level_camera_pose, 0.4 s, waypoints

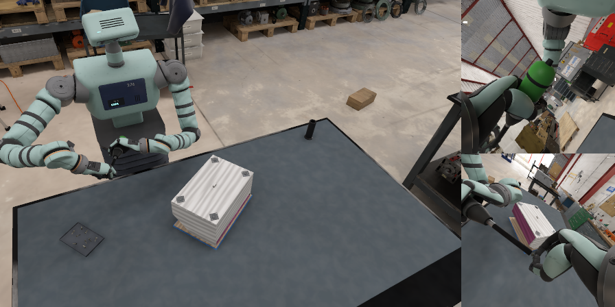R -392 853 744, 3 98 21, 100 -4 7, 0, tips 15 34 90, 16 45 91, 5 38 52. L -427 881 901, -78 55 -30, 57 82 3, 0, tips 13 -35 102, 18 -40 103, 4 -38 102. Base. Camera 1151, 4 69 72, 100 -5 0
R402713436503598521600496507000t500500500i500500500m500500500 L393720475422555470557582503000t500500500i500500500m500500500 B500500500

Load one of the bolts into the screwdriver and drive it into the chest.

R402713437503598521600495507000t500504497i501496497m500499501 L393720475423556470558582503000t505485494i498520487m500502499
